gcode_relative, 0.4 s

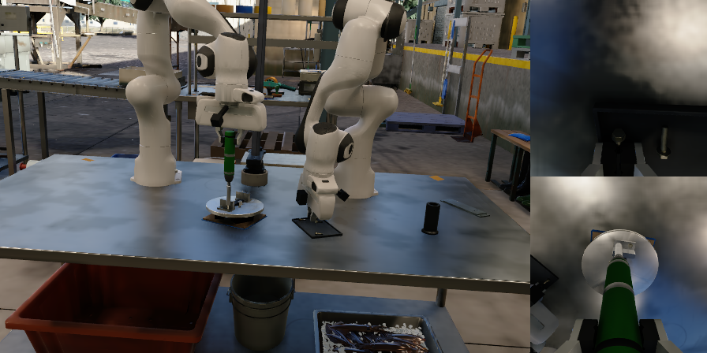R 458 -36 1016, 1 -1 -100, -26 -97 1, 30. L 379 209 777, -12 -6 -99, 93 35 -14, 3. Camera 1883 149 1309, -96 -6 -27, -7 100 4

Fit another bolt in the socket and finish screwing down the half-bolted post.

T1 G91 G1 X0.1 Y0.1 Z-5.5 A0.0 B0.0 C0.0 S0.2
T2 G91 G1 X23.8 Y-12.4 Z10.2 A1.9 B-5.2 C-0.1 S0.2
